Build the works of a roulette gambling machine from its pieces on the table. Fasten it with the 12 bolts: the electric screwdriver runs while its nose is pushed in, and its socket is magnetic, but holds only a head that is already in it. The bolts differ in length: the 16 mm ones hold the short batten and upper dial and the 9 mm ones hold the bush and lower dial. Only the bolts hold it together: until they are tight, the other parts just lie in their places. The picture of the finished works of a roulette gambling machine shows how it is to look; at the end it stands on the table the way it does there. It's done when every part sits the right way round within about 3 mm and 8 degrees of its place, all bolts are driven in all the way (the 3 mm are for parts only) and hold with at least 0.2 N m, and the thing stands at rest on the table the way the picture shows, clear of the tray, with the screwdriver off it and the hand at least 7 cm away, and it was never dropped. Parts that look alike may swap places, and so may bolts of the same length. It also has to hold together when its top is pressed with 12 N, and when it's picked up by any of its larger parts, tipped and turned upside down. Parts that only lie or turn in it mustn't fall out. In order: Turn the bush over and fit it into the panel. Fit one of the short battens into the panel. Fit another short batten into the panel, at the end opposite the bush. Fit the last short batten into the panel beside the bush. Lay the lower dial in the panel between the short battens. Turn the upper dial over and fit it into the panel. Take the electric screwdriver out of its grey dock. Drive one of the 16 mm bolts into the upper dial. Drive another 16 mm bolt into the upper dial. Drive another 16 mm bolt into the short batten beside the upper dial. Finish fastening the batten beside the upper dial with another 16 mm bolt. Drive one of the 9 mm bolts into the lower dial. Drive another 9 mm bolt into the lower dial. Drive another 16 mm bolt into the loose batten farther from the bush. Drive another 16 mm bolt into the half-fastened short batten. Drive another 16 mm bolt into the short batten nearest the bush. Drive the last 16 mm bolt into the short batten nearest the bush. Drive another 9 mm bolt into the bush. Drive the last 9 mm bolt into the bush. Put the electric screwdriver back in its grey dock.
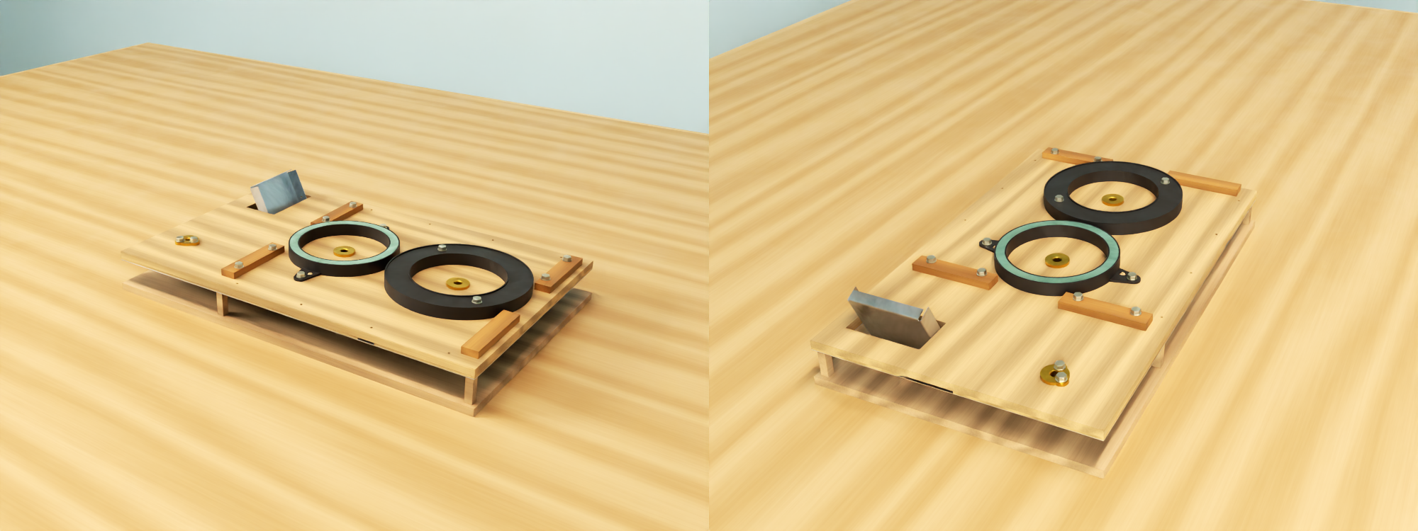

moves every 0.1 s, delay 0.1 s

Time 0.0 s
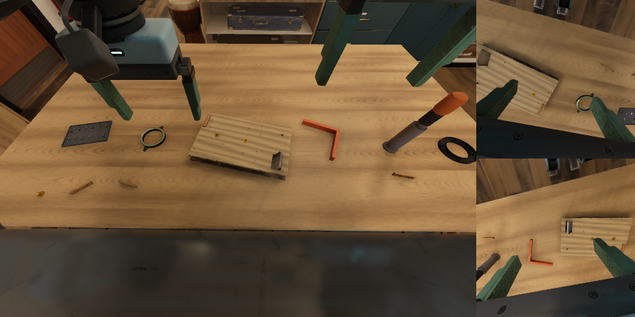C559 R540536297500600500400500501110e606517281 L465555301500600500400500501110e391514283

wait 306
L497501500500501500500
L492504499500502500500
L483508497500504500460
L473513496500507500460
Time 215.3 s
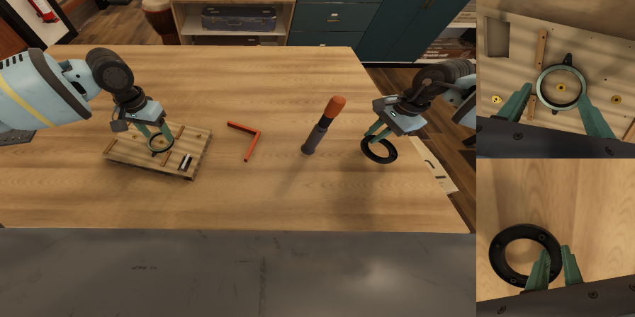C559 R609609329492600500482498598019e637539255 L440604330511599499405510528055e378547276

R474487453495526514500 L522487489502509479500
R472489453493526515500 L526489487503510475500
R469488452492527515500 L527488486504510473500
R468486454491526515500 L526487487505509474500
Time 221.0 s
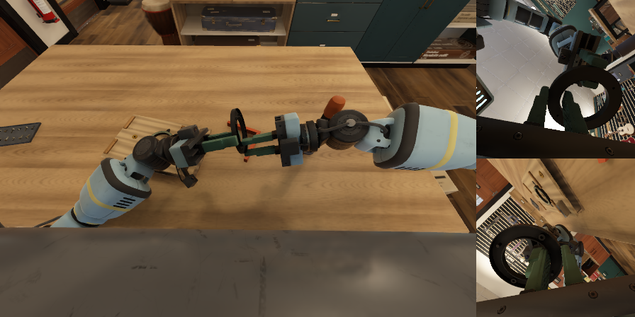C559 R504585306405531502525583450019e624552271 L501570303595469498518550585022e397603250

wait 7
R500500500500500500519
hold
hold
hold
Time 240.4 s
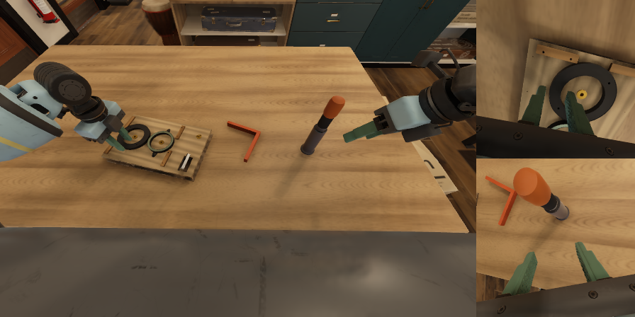C559 R570575311476594523592514537064e640523246 L411608327501600501523498597030e370561261

R489470532495470483500 L515470486506500493500
R488469532494469484500 L521469481509500491500
R489473529493471486500 L526472476510500489500
R491480523493475490500 L527473474511500488500
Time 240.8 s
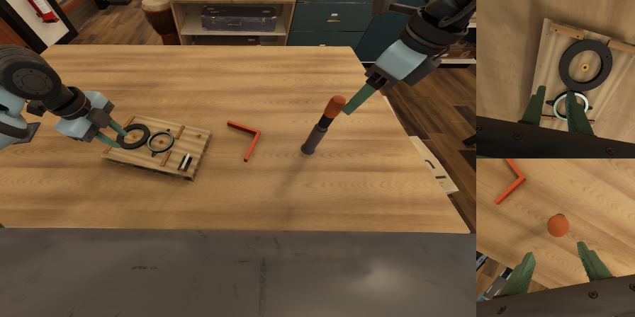C559 R565561325493599507568500574064e623510266 L419594318514598514522483596030e364554253

R493489517494481493500 L527475474511500488500
R497499511497489495500 L524477477510500489500
R499505506499495497500 L520480481508500491500
R500507503 L514485488505500494500
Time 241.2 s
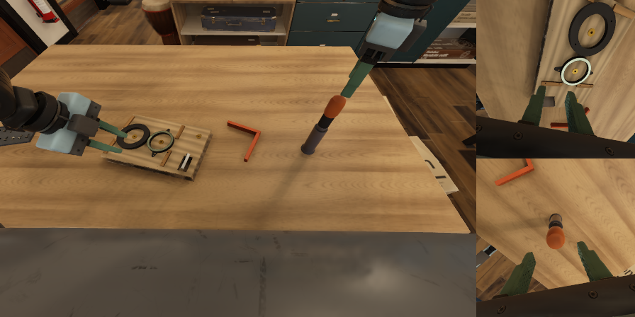C559 R563560330500600500552500585064e615508273 L430584308528591529518465592030e358548242

R501505502 L508491494503500496500
R501503501 L504496498
R500501500
hold
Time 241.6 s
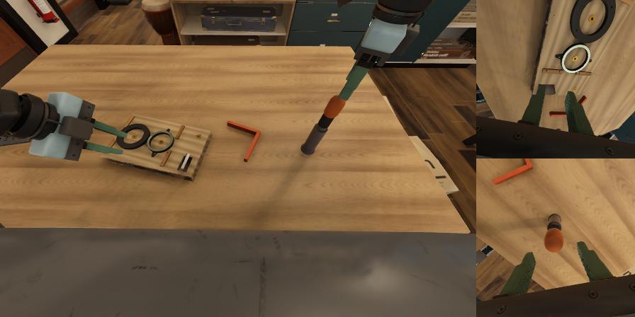C559 R563561331500600500552500585064e615509274 L432581307531590531516462591030e358547240

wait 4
R500501500500500500494
R500505500
R499511499
R499516499e502503500
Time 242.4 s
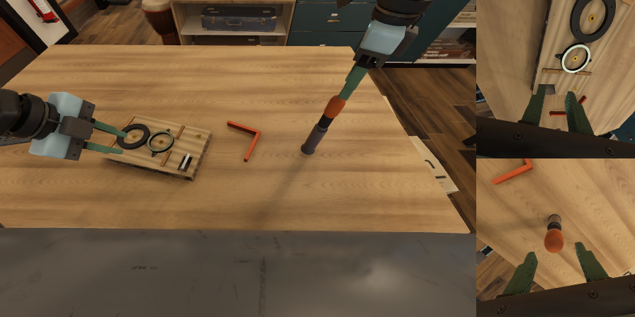C559 R563563330500600500552500585058e616510274 L432581307531590531516462591030e358547240

R499520499
R500523499
R500526500
R499526500
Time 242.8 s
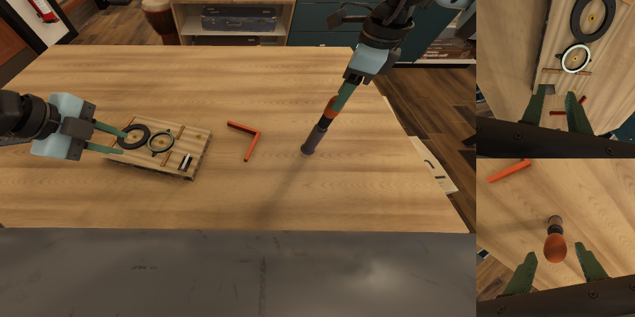C559 R563572330500600500552500585058e616513275 L432582307531590531516462591030e358547240

R500524500
R501521501
R501516501
R500513500
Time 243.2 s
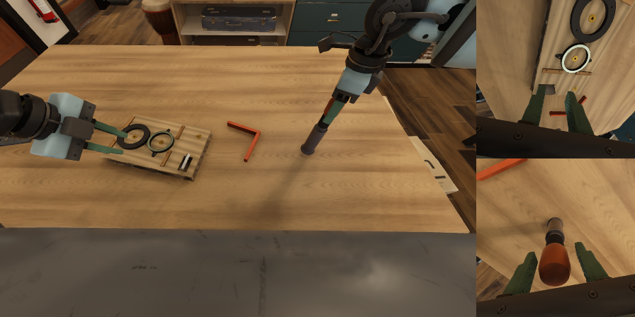C559 R563582330500600500552500585058e617517276 L432581307531590531516462591030e358547240

R500509500
R500507500e500500500
R499505500
hold
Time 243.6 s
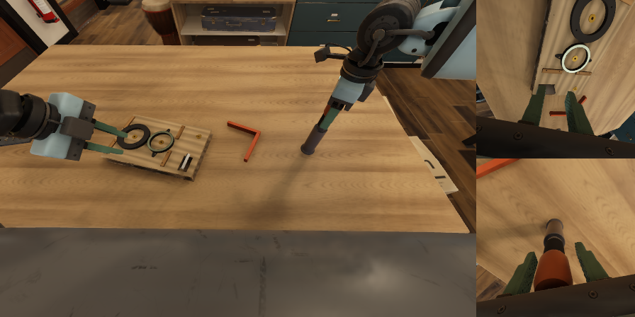C559 R563586331500600500552500585058e617518277 L432581307531590531516462591030e358547240

hold
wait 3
R500501500
hold
R500502499
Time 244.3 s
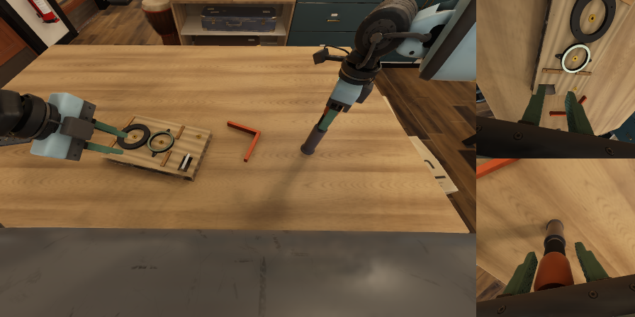C559 R563587331500600500552500585058e617518277 L432582307531590531516462591030e358547240

R500503499
R500504500
R500503500
R500503500
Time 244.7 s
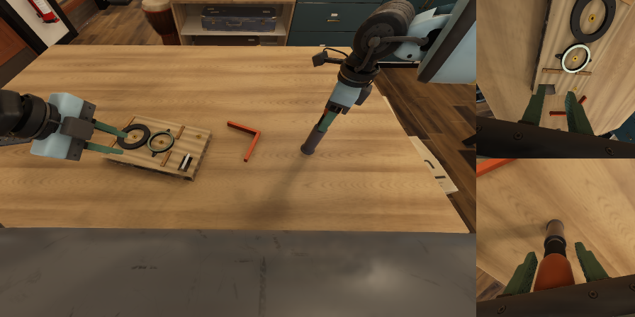C559 R563588330500600500552500585058e617519277 L432582307531590531516462591030e358547240

R499503500
R500503500
R500500500
hold
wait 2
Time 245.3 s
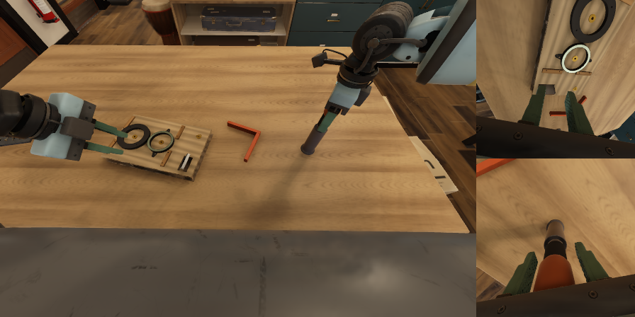C559 R563588330500600500552500585058e617519277 L432582307531590531516462591030e358547240

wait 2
R500500500500500500460
R500500500500500501460
R500500500500500501460
R500500500501500500460
hold
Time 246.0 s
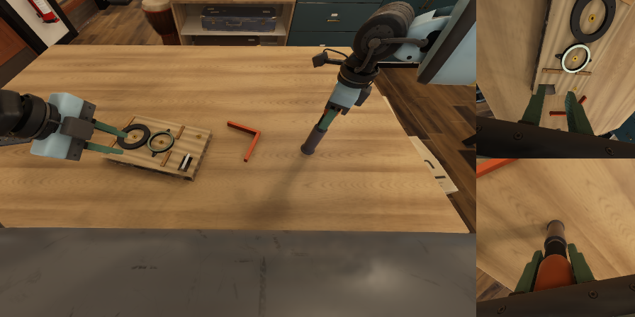C559 R563588330499600500552500585037e617519277 L432582307531590531516462591030e358547240

R500500500500500500500
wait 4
R500499500
R500497500
R500491500
R501483500
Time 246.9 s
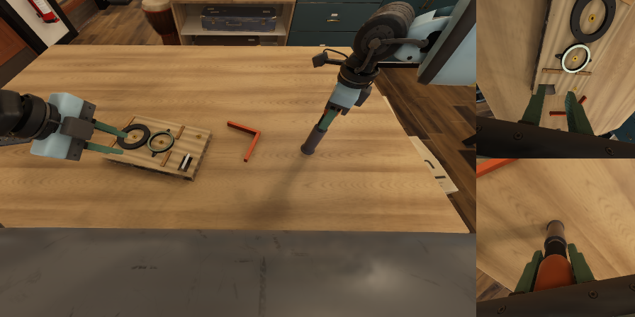C559 R563588330500600500552500585037e617519276 L432582307531590531516462591030e358547240

R501475500
R500470501
R499466501
R498462500
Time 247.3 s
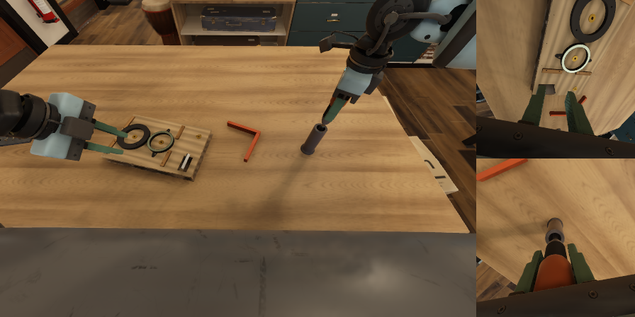C559 R563577330499600501552500585037e617514275 L432582307531590531516462591030e358547240

R499461500e495482496
R500462500
R500467500
R500474501
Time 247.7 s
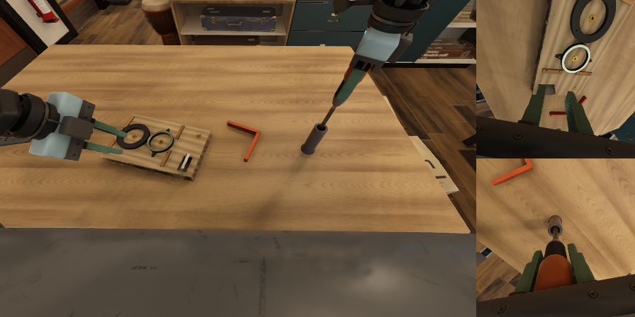C559 R563558330499600501552500585037e615507273 L432581307531590531516462591030e358547240

R500485501
hold
R500498500
hold
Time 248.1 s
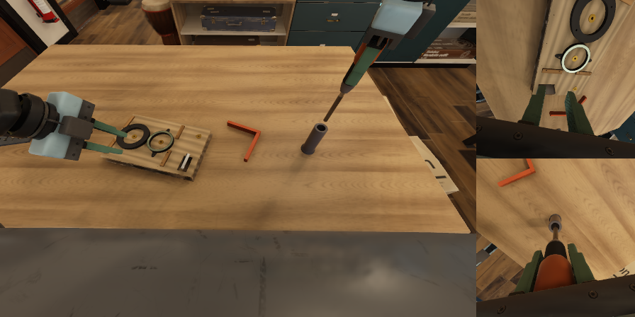C559 R563554330499600501552500585037e614506273 L432581307531590531516462591030e358547240

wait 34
B500502500
B500505500
B500509500
B500512500
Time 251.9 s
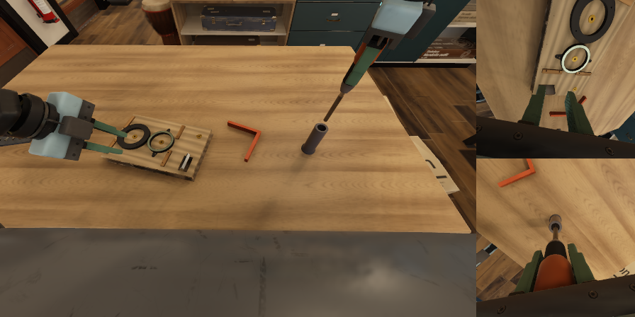C559 R562554330499600501552500585037e613506273 L431581307531590531516462591030e356547240

B500514500
B500517500
B500520500
B500522500
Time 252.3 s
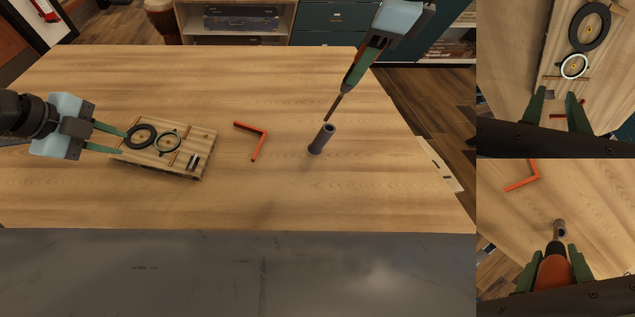C558 R561551332499600501552500585037e612503274 L430578309531590531517462591030e355544242

B500524500
B500527500
B500529500
B500531500
